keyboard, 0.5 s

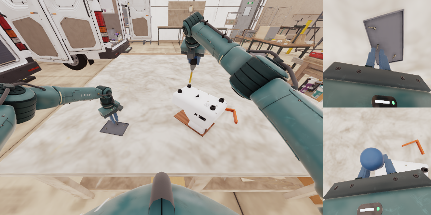R 178 187 619, 30 79 53, 87 0 -49, 36. L -294 500 468, 0 100 0, -62 0 -79, 12. Base. Head 0 40. Camera 535, 0 64 77, 100 0 0

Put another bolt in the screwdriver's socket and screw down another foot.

R> f9 s1 x9
